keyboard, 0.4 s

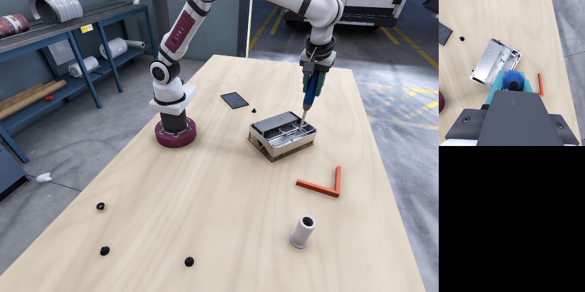R 293 328 638, 22 93 28, 79 -1 -61, 29. Camera 591, 0 66 75, 100 0 0

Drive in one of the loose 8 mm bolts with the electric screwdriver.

> d14 f5 w70 q17 x29
